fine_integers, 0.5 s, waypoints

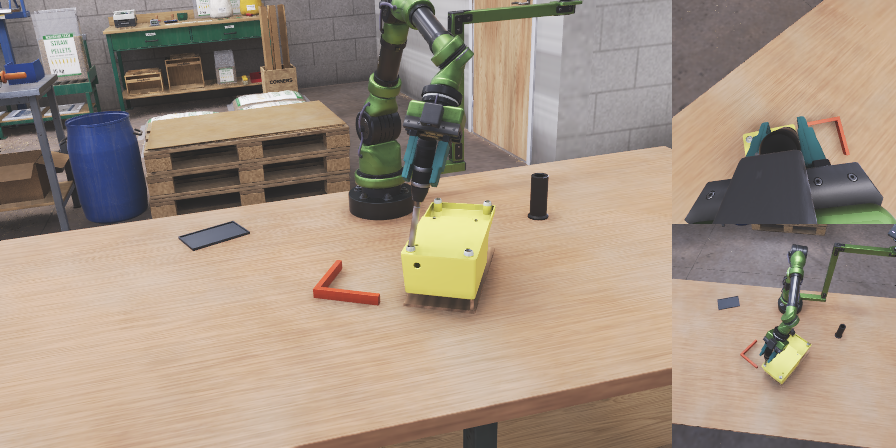R 514 -69 253, 40 -42 -82, -56 -81 15, 37. Camera 1510 -410 604, -91 17 -38, 21 97 -7
51420,-6909,25349,26245,-7526,7453,3736

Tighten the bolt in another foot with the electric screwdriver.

51463,-6844,25454,26290,-7579,7548,27
